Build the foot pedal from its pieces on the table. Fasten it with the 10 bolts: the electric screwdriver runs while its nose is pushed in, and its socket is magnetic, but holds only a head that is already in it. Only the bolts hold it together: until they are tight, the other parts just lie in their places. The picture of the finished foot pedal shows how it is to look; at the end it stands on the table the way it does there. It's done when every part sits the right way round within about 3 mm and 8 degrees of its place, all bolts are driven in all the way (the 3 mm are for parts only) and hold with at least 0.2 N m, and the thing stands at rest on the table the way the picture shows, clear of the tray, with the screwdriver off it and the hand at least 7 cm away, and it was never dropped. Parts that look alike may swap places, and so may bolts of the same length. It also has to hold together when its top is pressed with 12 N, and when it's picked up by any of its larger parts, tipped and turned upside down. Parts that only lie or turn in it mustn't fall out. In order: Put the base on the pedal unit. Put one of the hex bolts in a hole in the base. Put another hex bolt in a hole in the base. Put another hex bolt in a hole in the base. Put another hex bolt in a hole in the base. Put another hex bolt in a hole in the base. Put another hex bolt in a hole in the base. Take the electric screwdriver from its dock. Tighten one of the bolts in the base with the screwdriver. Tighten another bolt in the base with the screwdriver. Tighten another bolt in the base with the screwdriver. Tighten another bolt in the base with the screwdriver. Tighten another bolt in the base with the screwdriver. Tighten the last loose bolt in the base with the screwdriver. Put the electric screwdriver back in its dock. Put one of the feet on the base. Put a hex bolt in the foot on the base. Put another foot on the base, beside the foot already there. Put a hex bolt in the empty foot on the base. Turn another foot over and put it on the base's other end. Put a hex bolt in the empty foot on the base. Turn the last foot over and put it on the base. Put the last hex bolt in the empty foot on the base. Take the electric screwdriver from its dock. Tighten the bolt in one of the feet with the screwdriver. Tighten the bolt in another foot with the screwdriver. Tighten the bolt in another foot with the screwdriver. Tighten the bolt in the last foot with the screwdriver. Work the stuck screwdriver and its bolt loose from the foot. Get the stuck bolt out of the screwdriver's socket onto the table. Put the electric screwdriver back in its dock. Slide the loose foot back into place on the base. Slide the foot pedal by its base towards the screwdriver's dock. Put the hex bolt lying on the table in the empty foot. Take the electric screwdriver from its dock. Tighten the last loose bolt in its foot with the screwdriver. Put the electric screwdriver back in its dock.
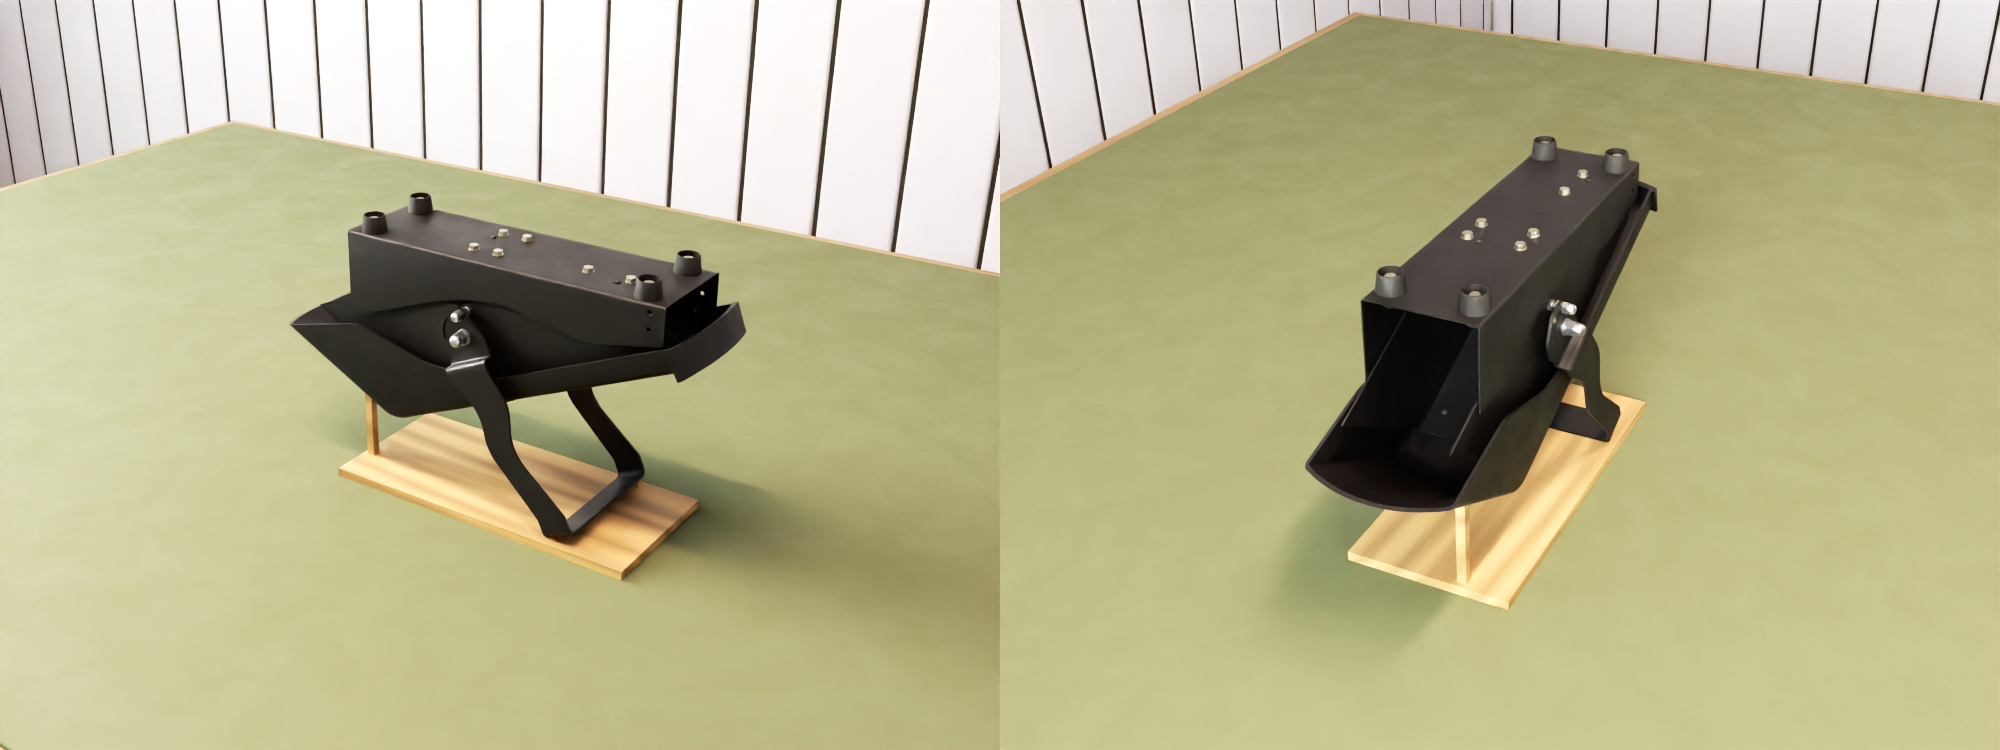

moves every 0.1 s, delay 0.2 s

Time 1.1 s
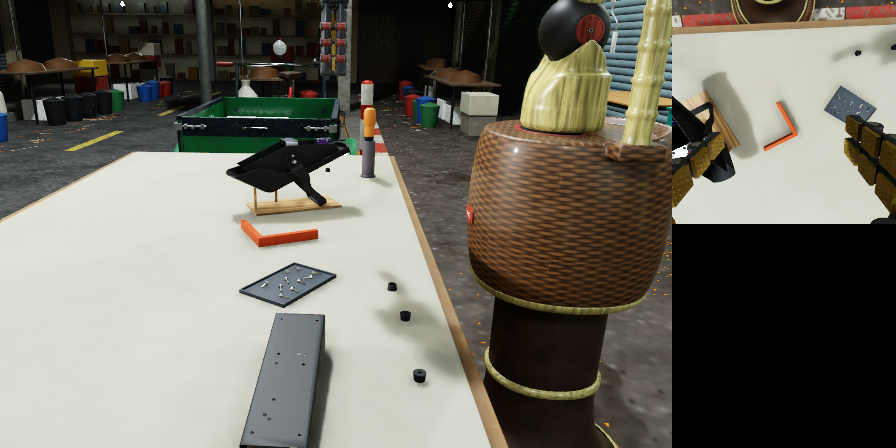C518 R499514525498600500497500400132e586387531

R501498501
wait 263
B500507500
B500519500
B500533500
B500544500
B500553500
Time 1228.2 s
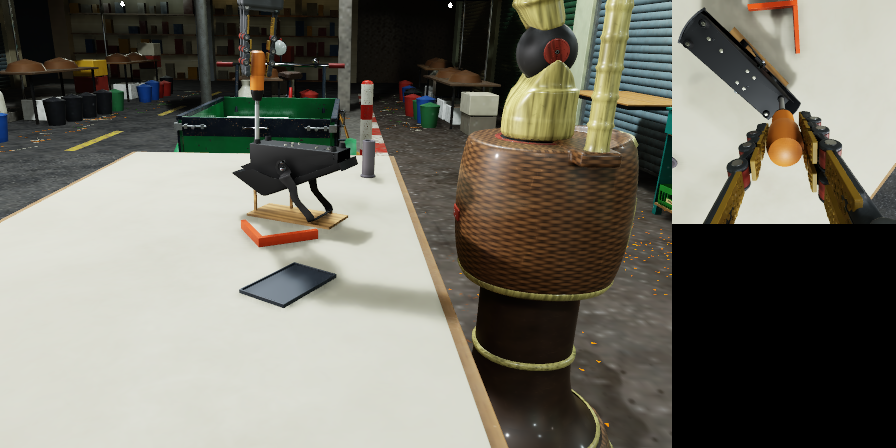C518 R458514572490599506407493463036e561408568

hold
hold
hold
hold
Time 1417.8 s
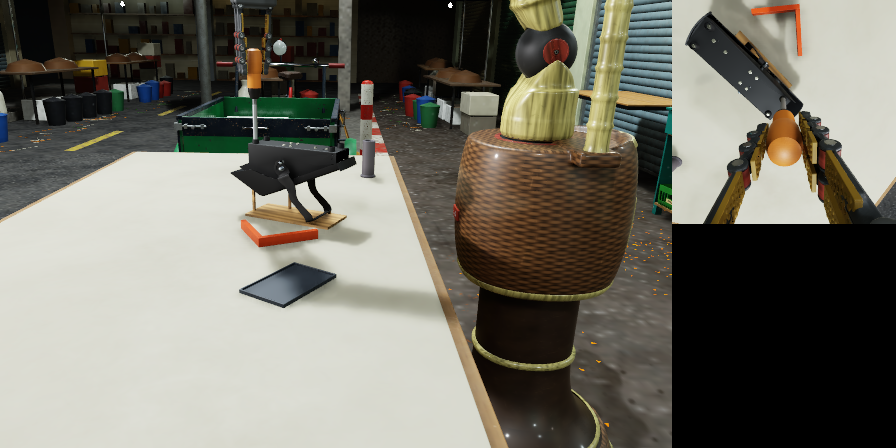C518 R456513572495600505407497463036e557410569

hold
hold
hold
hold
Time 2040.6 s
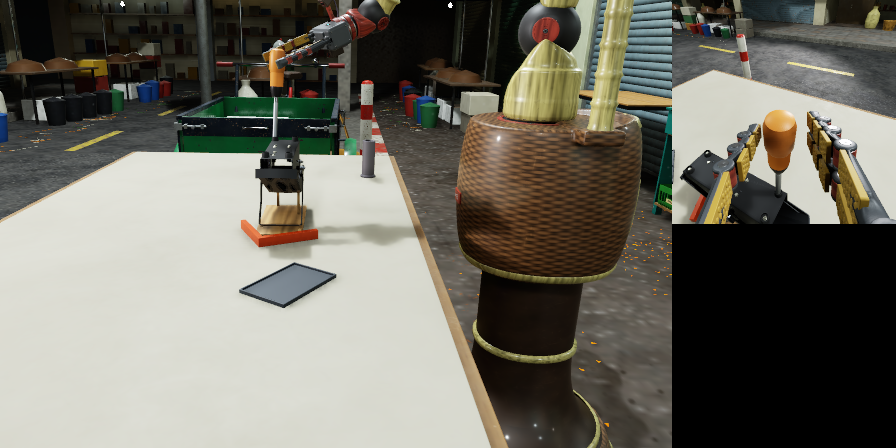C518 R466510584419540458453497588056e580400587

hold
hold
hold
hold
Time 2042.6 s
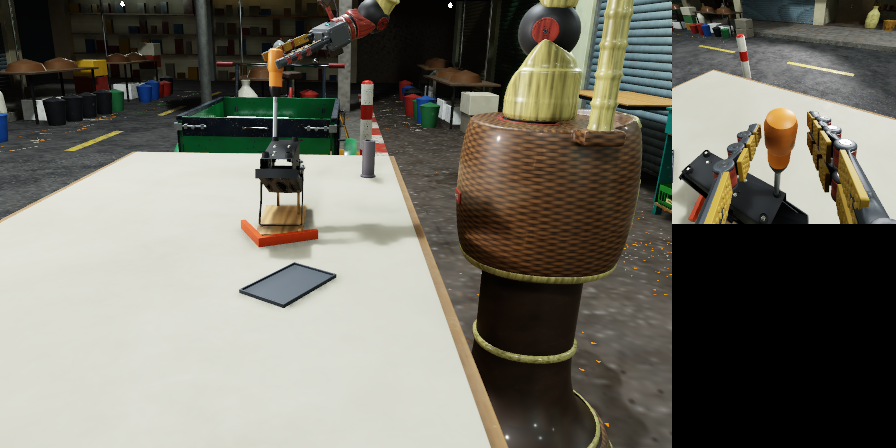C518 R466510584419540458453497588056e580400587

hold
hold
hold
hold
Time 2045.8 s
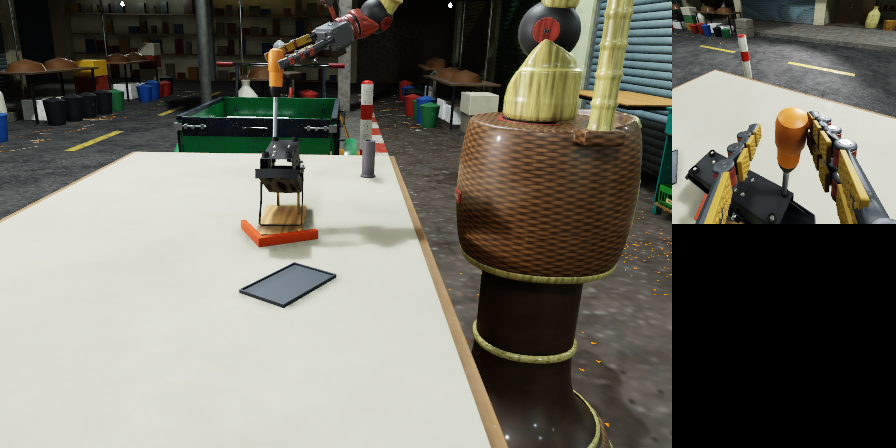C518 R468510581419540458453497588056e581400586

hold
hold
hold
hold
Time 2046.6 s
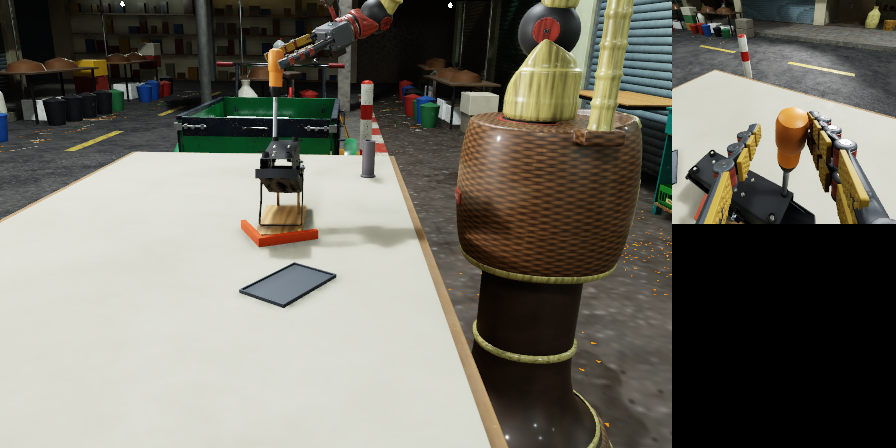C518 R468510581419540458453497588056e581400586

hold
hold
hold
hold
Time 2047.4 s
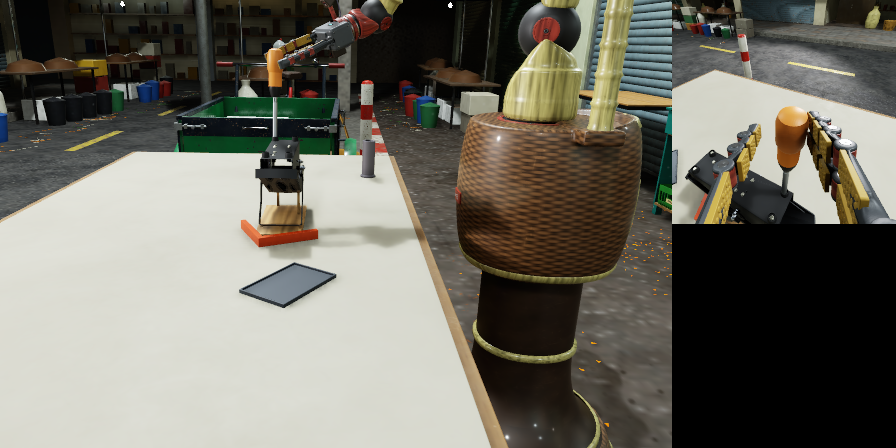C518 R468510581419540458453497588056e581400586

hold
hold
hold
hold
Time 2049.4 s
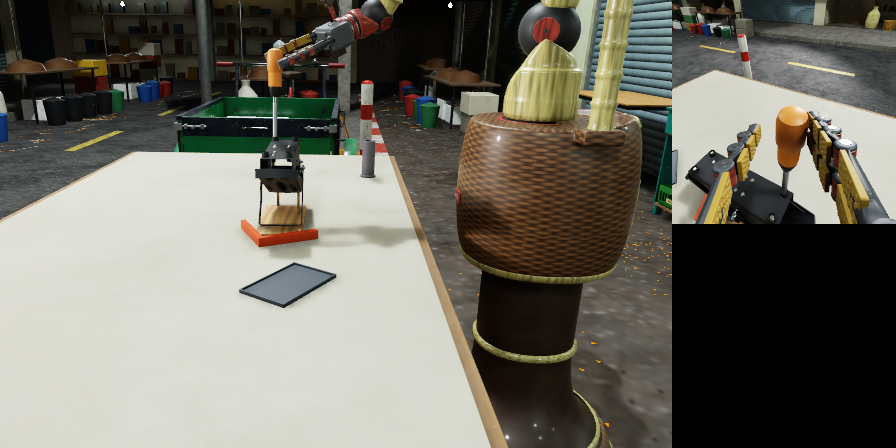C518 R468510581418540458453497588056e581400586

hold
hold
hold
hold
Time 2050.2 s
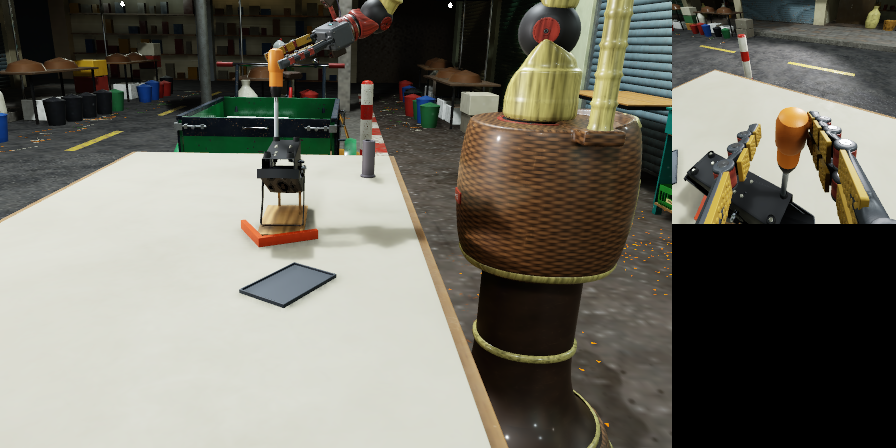C518 R468510581419540458453497588056e581400586

hold
hold
hold
R501498500500500500508
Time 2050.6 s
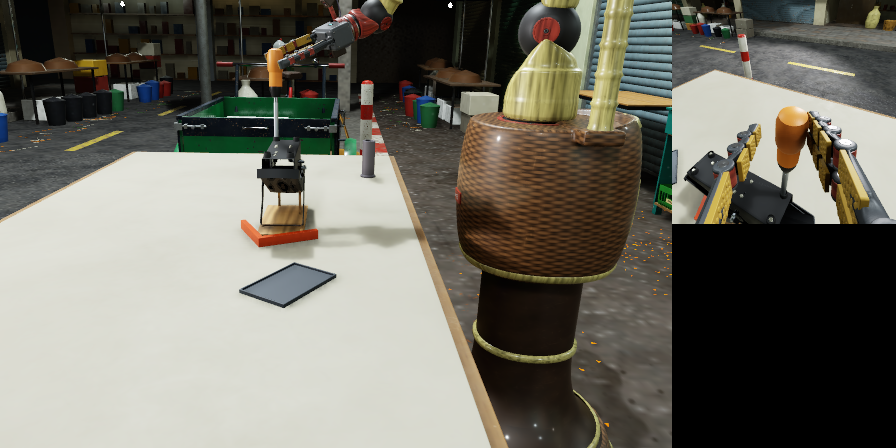C518 R468510581419540458453497588056e581400586

R499498503
R497498508
R498499508
hold
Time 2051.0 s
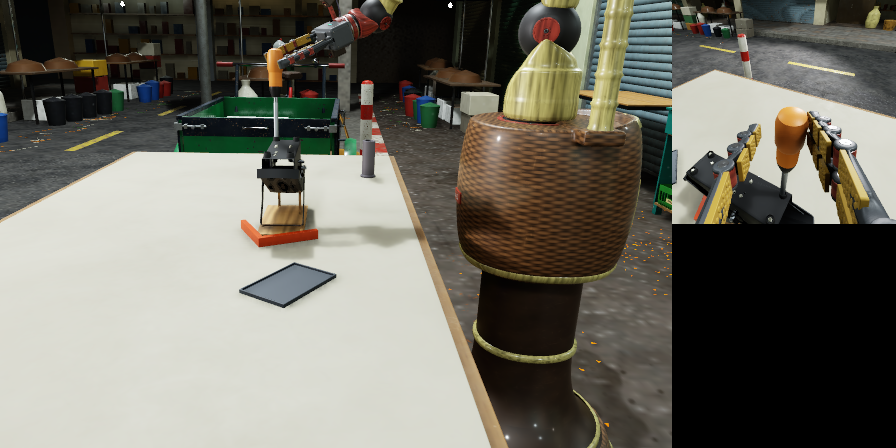C518 R467510582419540458453497588056e581400586

hold
hold
R501498500
hold
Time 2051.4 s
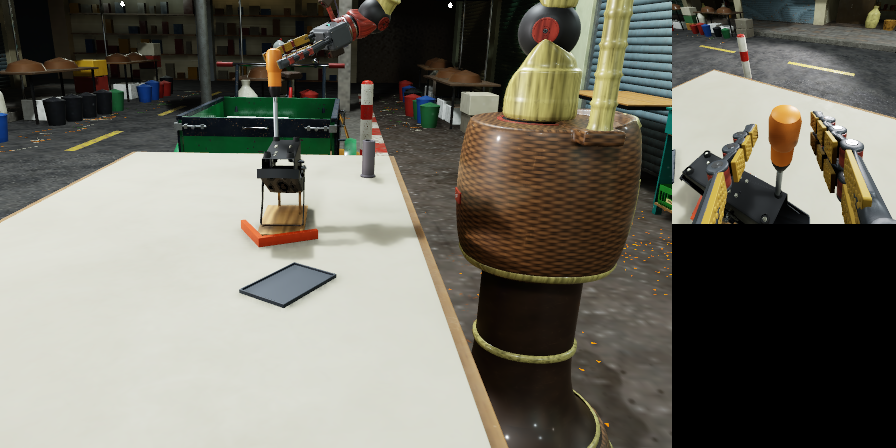C518 R467510583419540458453497588064e580400587

hold
hold
hold
hold
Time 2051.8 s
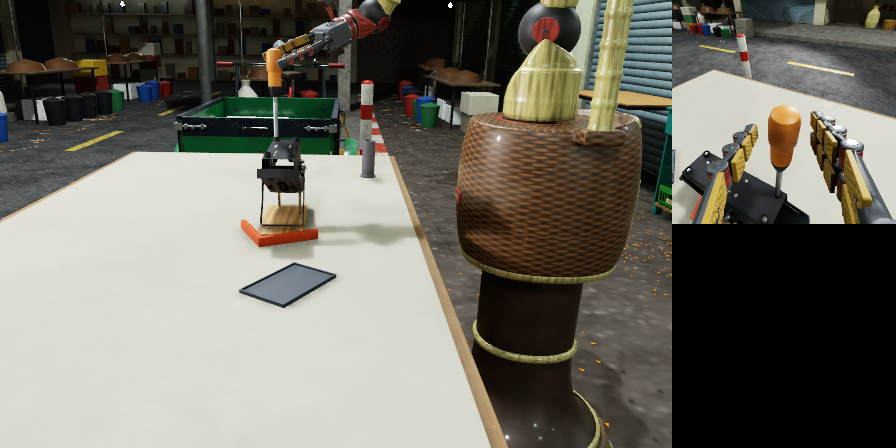C518 R467510583419540458453497588064e580400587

hold
hold
hold
hold
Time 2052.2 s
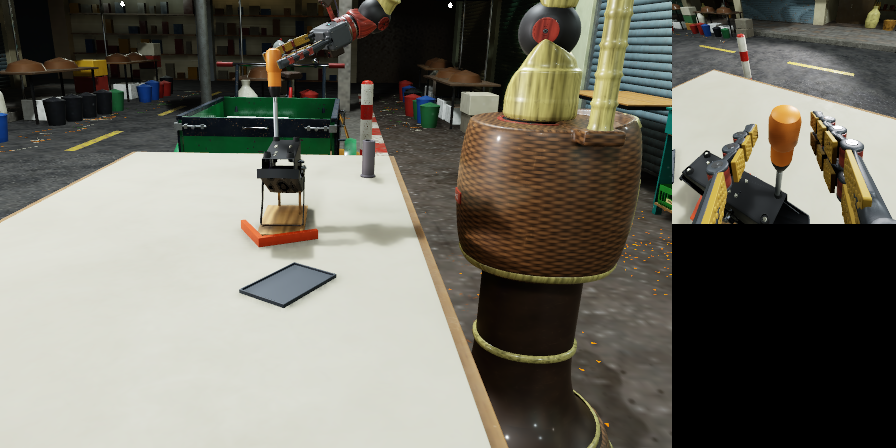C518 R467510583419540458453497588064e580400587

hold
hold
hold
hold
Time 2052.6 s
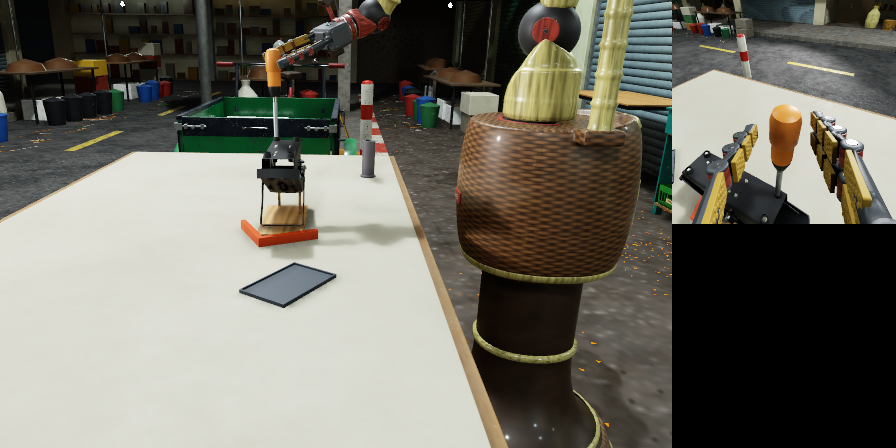C518 R467510583419540458453497588064e580400587

hold
hold
hold
hold
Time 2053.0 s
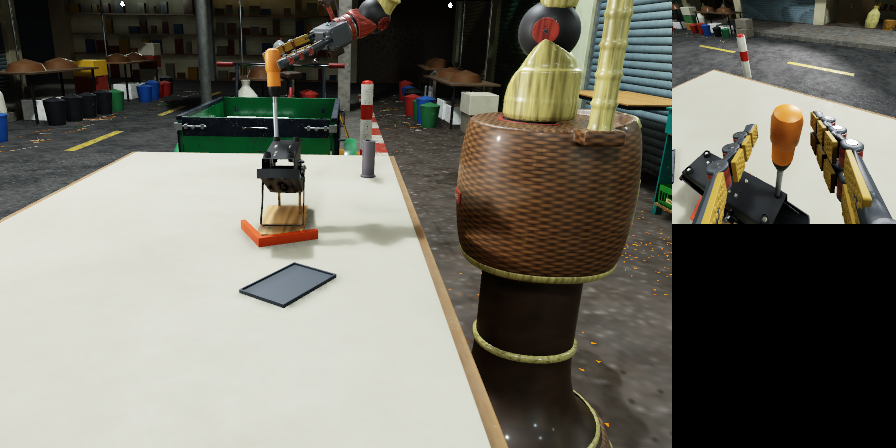C518 R467510583419540458453497588064e580400587

hold
hold
hold
hold
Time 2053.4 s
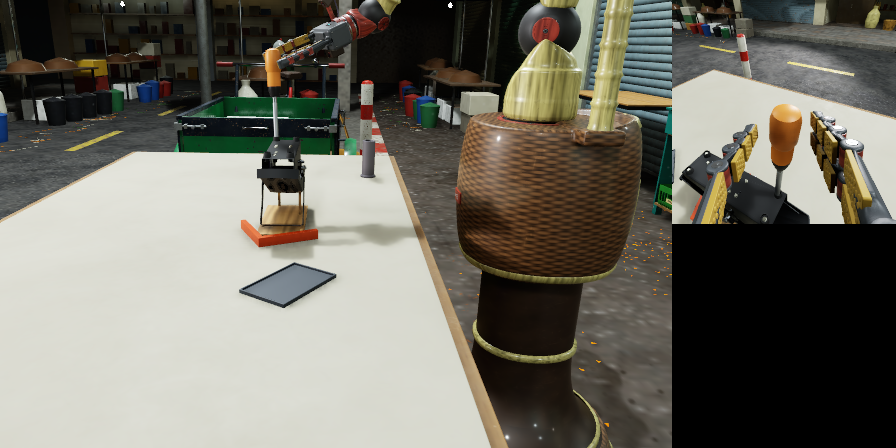C518 R467510583419540458453497588064e580400587

hold
hold
hold
hold
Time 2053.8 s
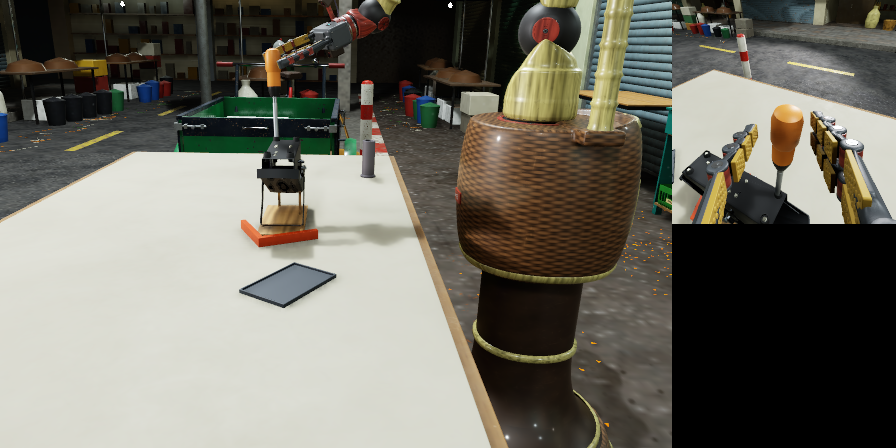C518 R467510583419540458453497588064e580400587

hold
hold
hold
hold
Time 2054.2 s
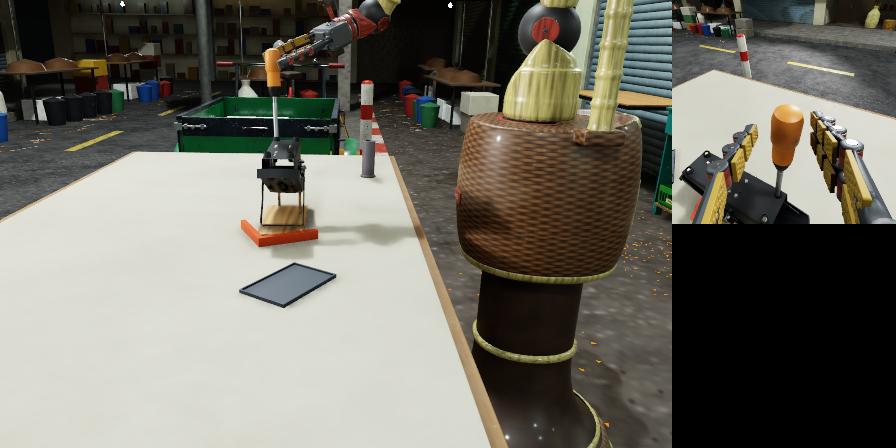C518 R467510583419540458453497588064e580400587

hold
hold
R501499499500500500503
R501502499499500500500
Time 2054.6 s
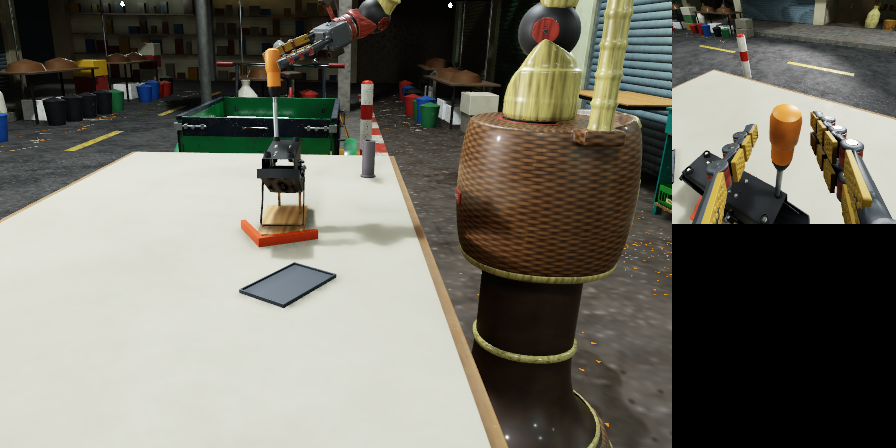C518 R467510583419540458453497588064e580400587

R501506498499500499500
R500511499499500498497
R500514499498499498500
R500516499498499498500
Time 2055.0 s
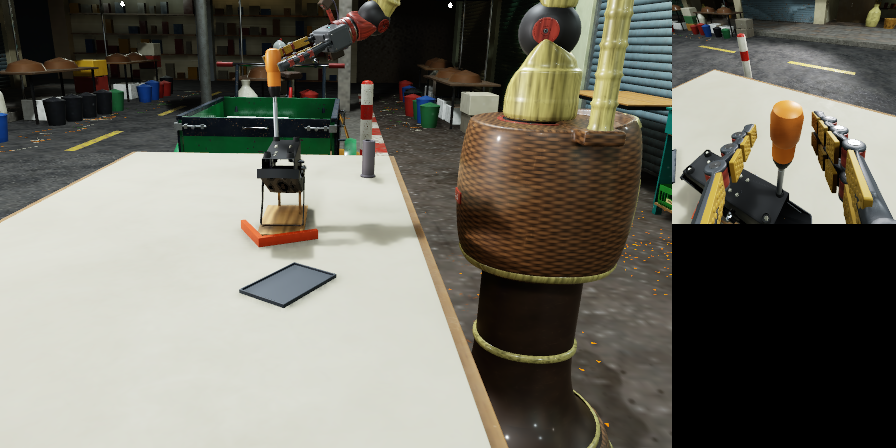C518 R467512583419541458453498588067e579401587

R500516498498500498500
R501516498498500498500
R502517498497500498500
R501517499498501498500
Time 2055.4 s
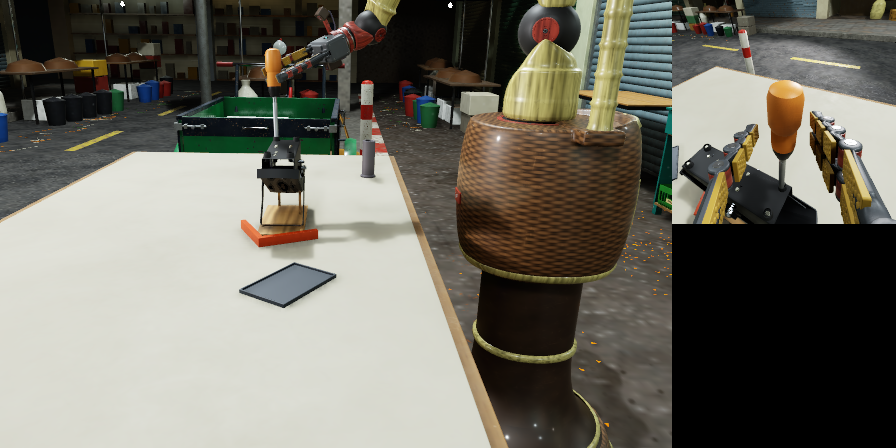C518 R466519582421542456453502588062e575404590

R500517499498502498494
R500515498499504498500
R502515497499506498500
R502515497500507499504
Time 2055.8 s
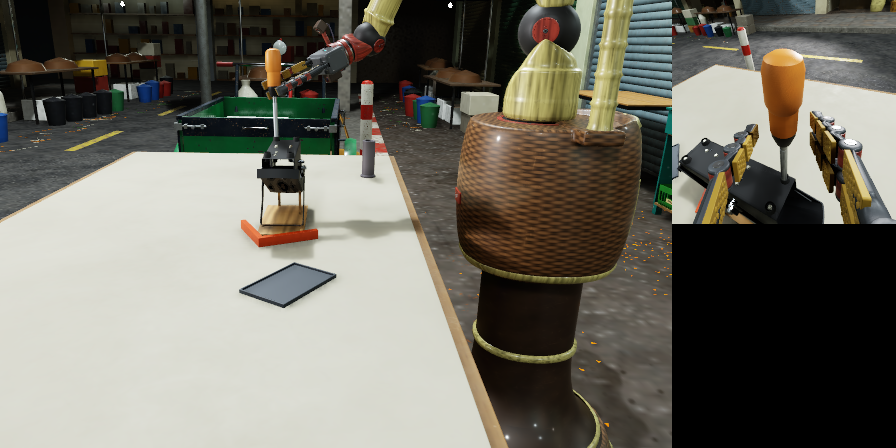C518 R466526582421543456454506589062e570408592

R502515497500508500500
R501515497500508500500
R501515497500508499500
R501514498500508499500
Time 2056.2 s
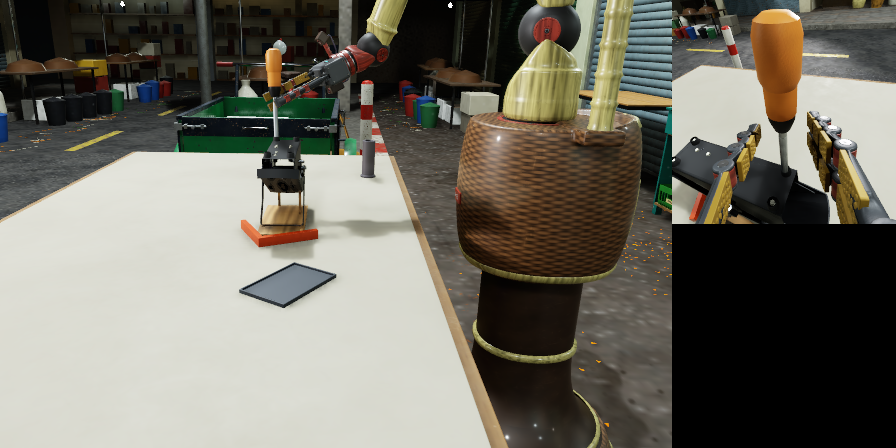C518 R466533581418544464463507593056e568411591

R500512499500508499500
R501510499500507499500
R501508499500506500500
hold
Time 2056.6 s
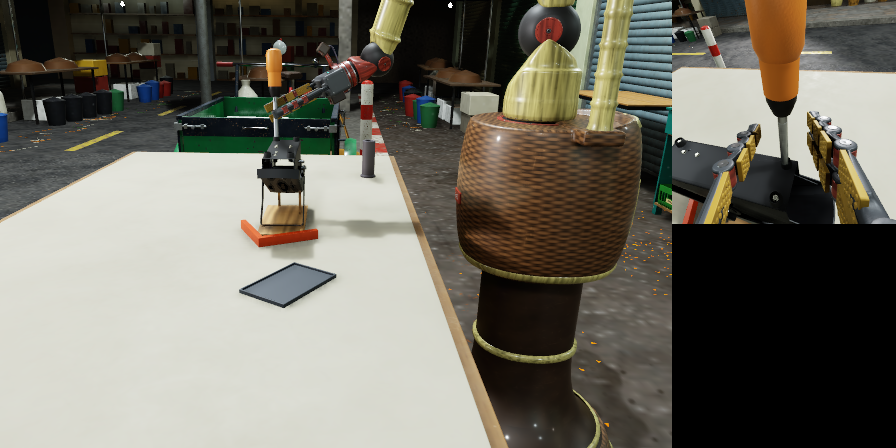C518 R465539580415545473473508596056e566414588

hold
hold
hold
hold
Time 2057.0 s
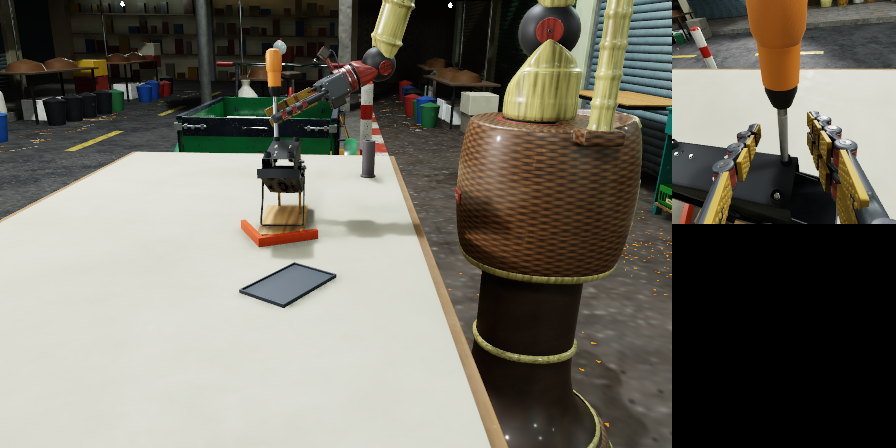C518 R465541580414545476477508597056e565415587

hold
R501499500
hold
hold
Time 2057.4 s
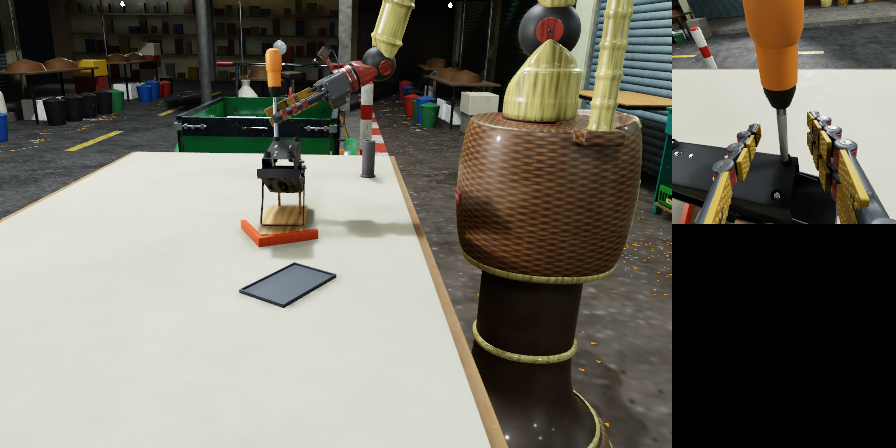C518 R465540580414545476477508597056e565415587

R501498500
hold
hold
hold
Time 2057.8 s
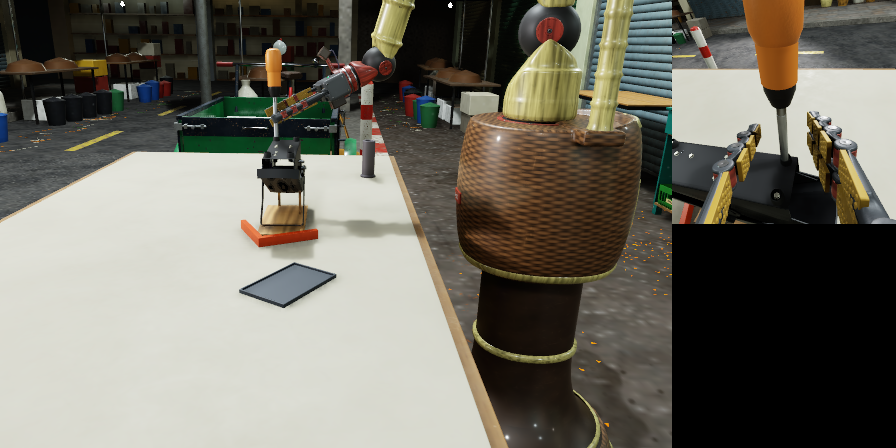C518 R465541580414545476477508597056e565415587

hold
hold
hold
hold
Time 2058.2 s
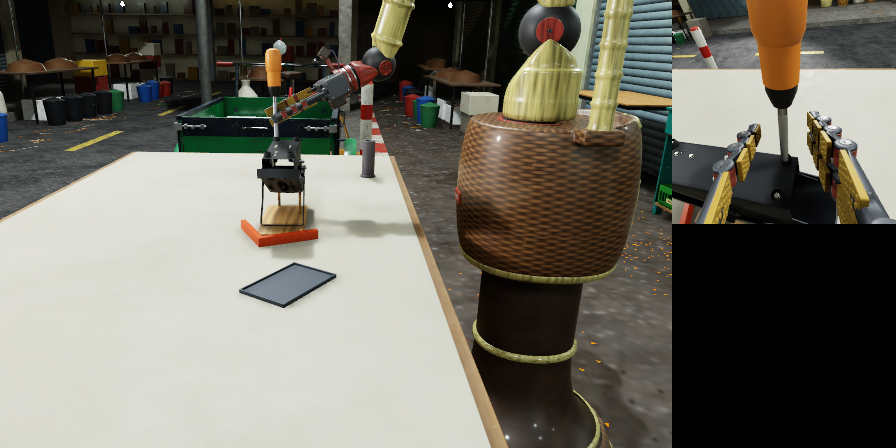C518 R465541580414545476477508597056e565415587

hold
hold
hold
hold
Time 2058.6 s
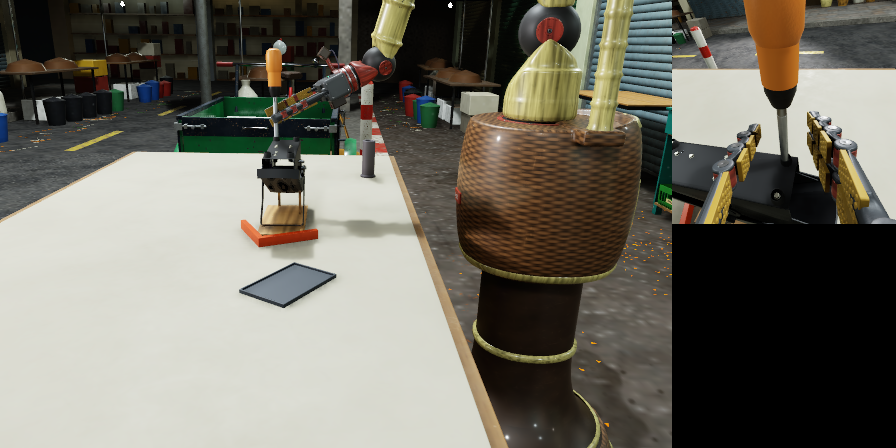C518 R465541580414545476477508597056e565415587

hold
R501498500500498500494
R500498500500492501500
R500498501500486501500
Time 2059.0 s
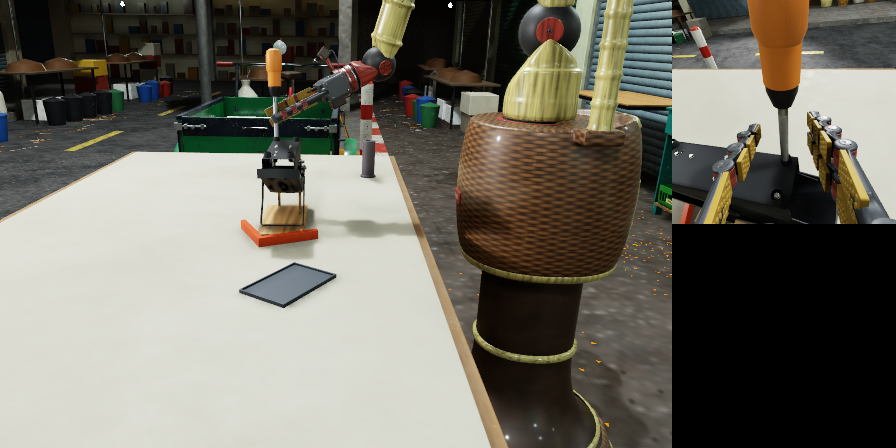C518 R465541580414545476477508597056e565415587

R500499502500482502504
R501499503500481502500
R501499502500481502500
R501498501500481502500
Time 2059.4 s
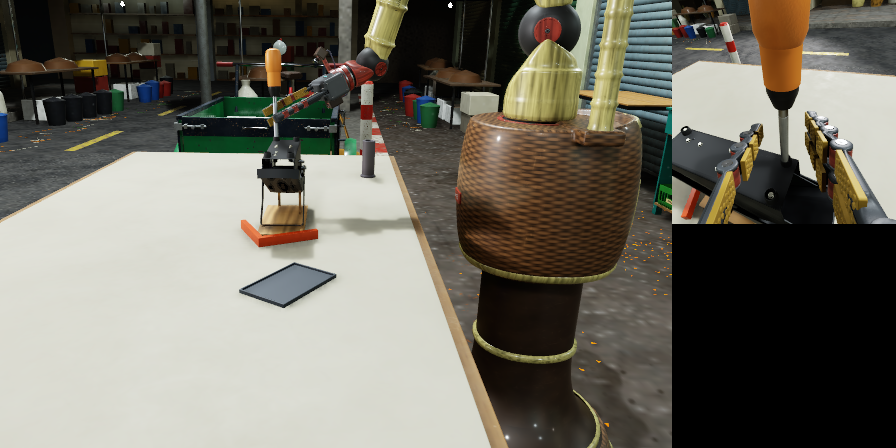C518 R465540580419543460459507591050e562417592

R501498500501481502500
R501499500501481502500
R500499500500481502500
R500498500500481502500
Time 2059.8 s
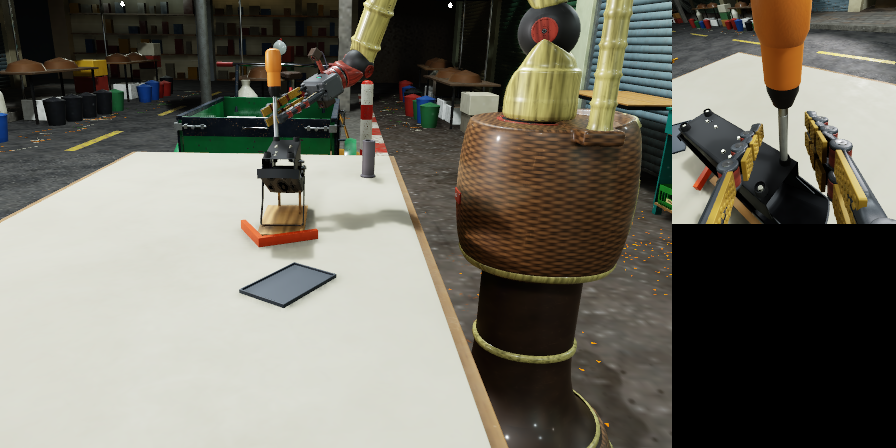C518 R466541581431542441437505577050e558420600

R501498500500481502500
R501498500501483502500
R501499500501489501500
R501498499
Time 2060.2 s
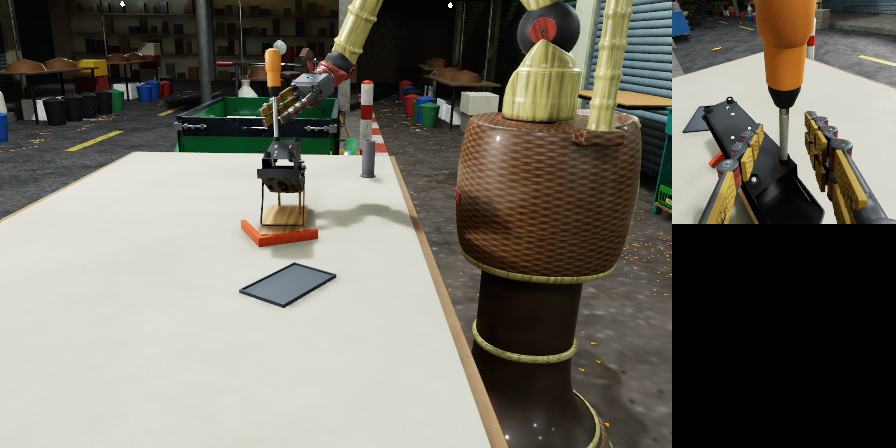C518 R466541581448541425419503558050e552426607

hold
hold
hold
hold
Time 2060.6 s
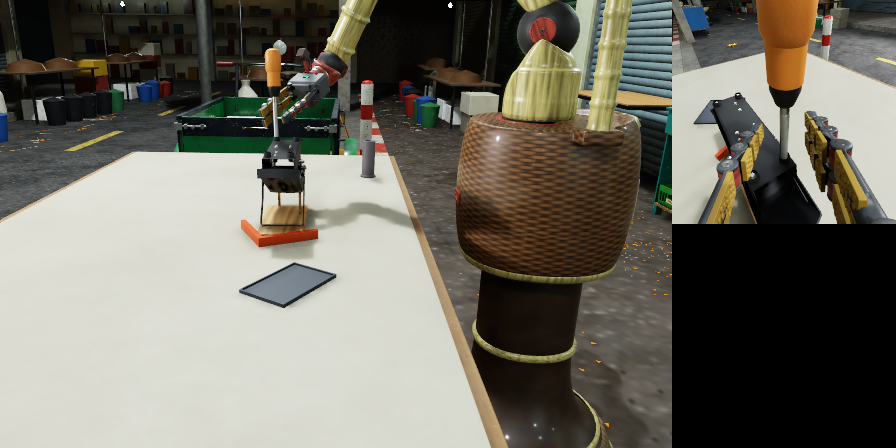C518 R467541581453541422415502553050e550428608

hold
hold
hold
hold
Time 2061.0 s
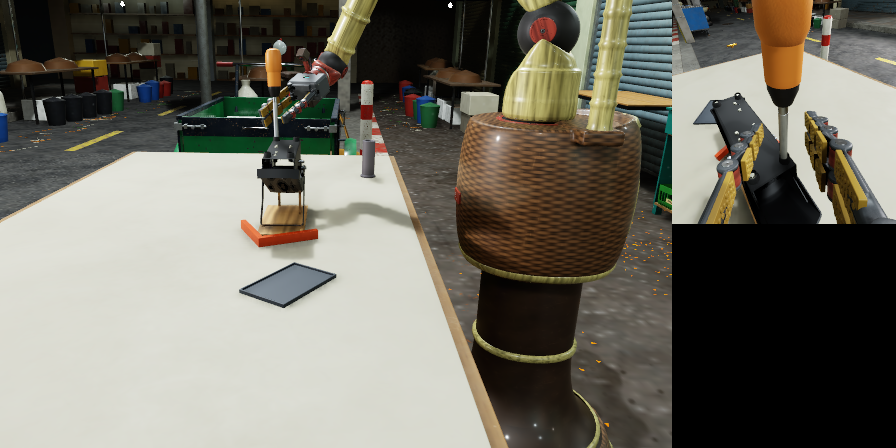C518 R466541581453541422415502553050e550428608

hold
hold
hold
hold
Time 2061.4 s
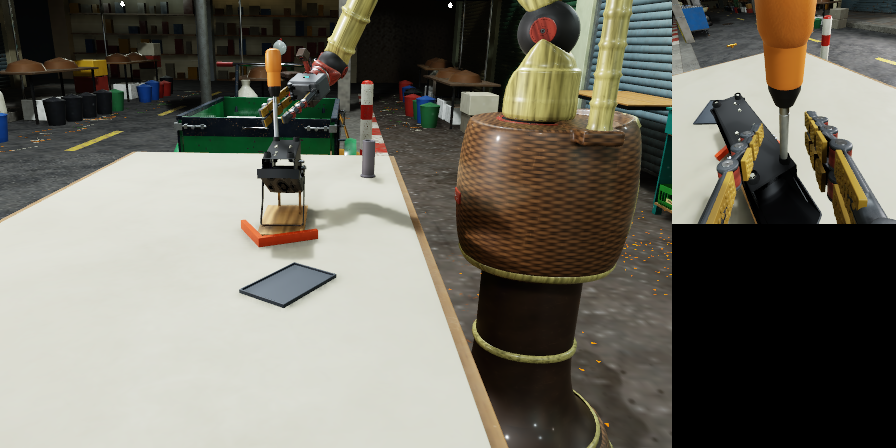C518 R467541581453541422415502553050e550428608

hold
hold
hold
hold
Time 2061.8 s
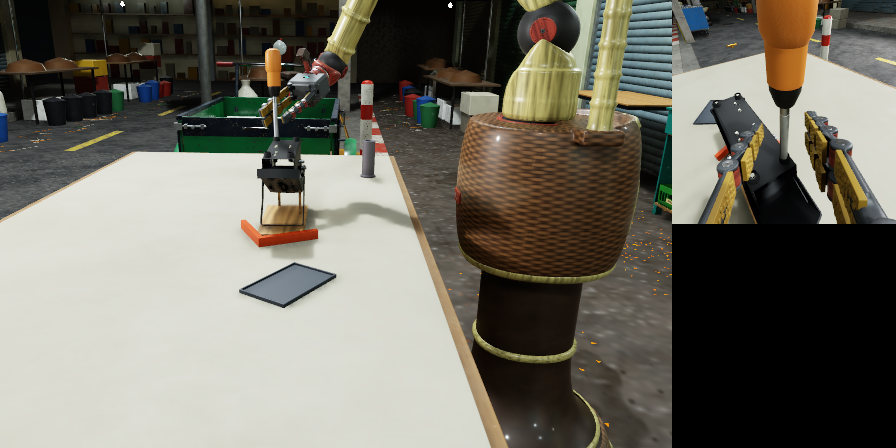C518 R466541581453541422415502553050e550428608

hold
hold
hold
R501498499500498500500
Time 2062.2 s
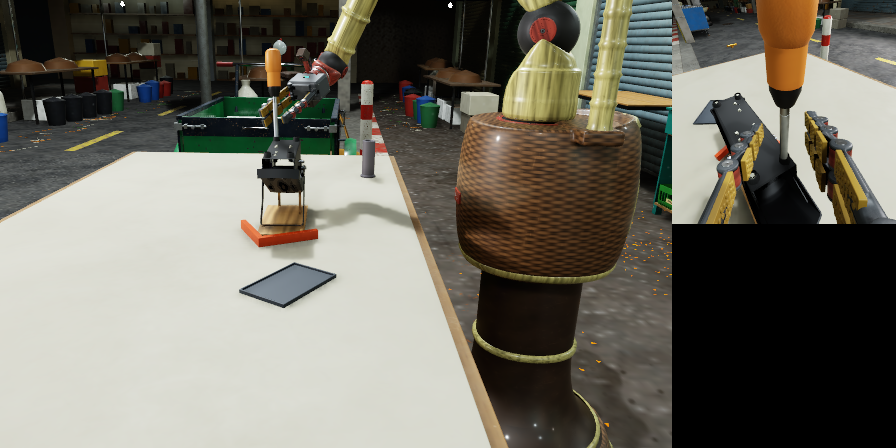C518 R466541581453541422415502553050e550428608

R501498499500492501500
R500498500500486502500
R500500500500483502500
R500499500500483502500
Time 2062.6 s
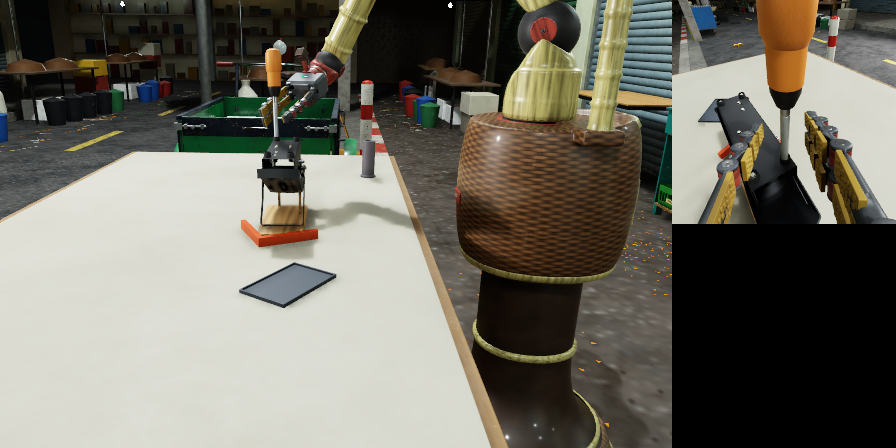C518 R467541581458541419412502547050e549428609

R501499499500483502500
R500498499501482502500
R501498498501482501500
R500498498501483501500
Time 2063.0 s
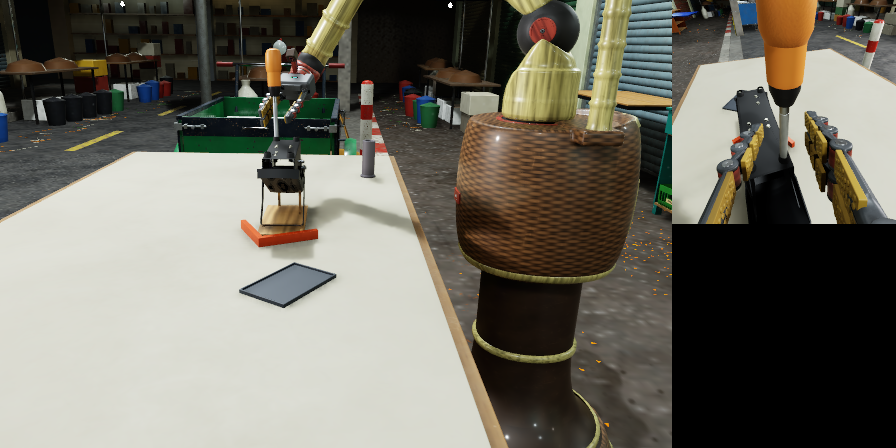C518 R467541582477540411403499525050e542435611

R501499499500483502500
R500499499500483502500
R500499499500482502500
R500498498500484502500
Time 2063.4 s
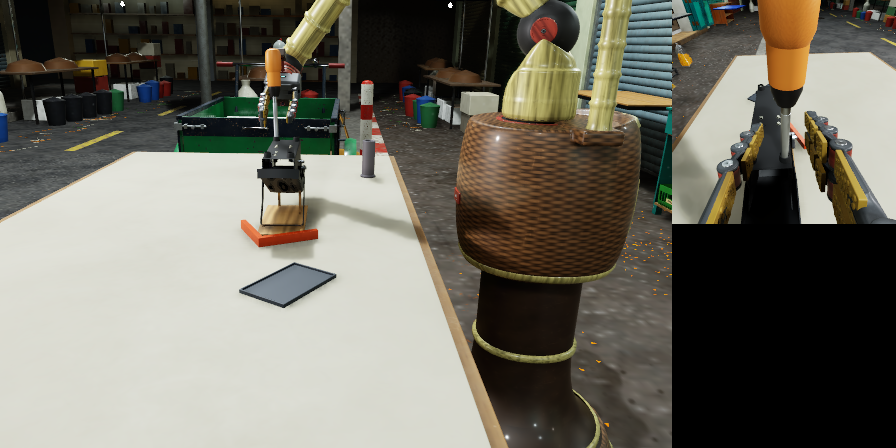C518 R467541583498541409400497501050e535442612

R501499499500490501500
hold
hold
R502497499
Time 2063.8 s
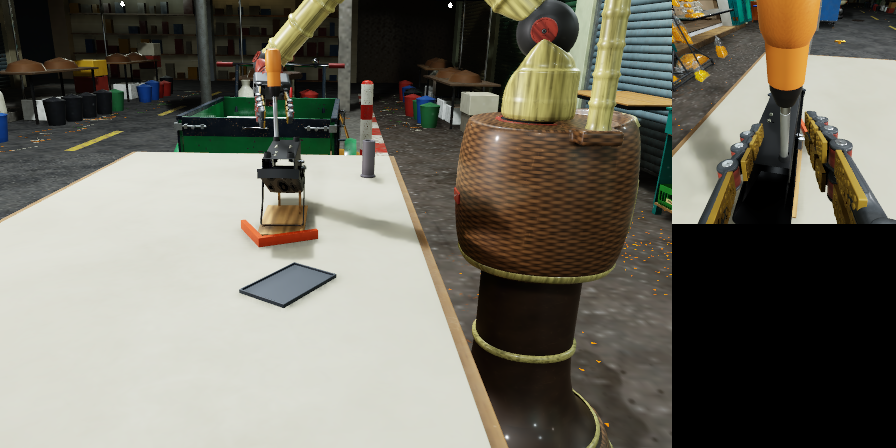C518 R466541583514541410402496483050e529449611

hold
hold
hold
hold
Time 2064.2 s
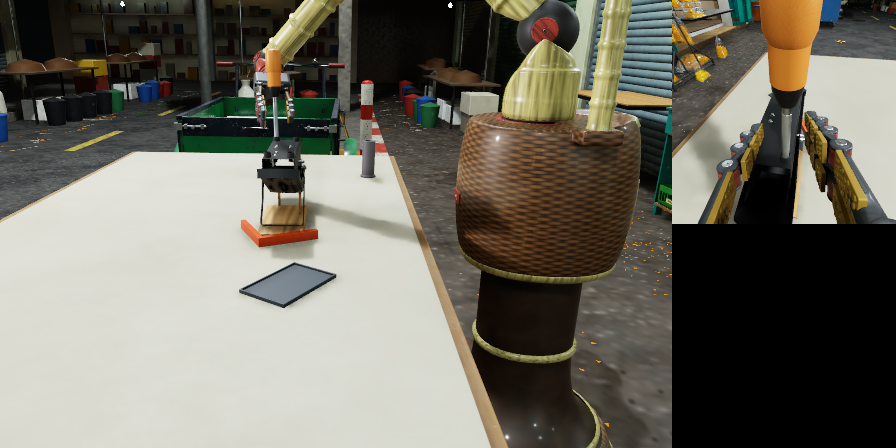C518 R467541583514541410402496483050e529449611

hold
hold
hold
hold
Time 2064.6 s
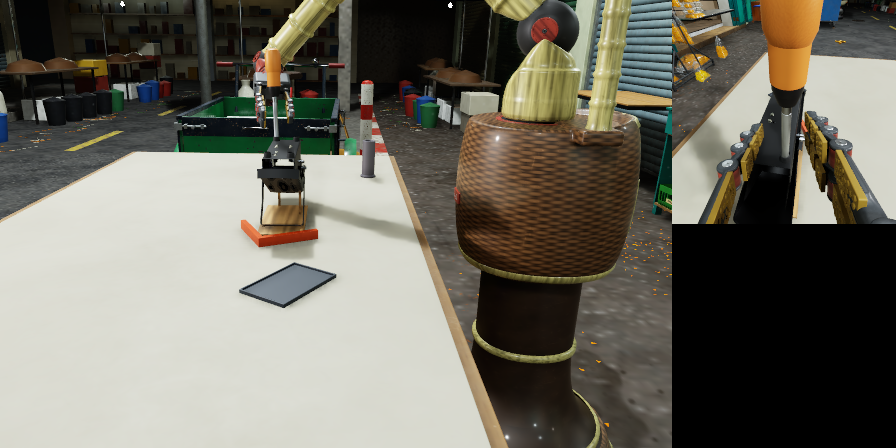C518 R467541583514541410402496483050e529449611

hold
hold
hold
hold
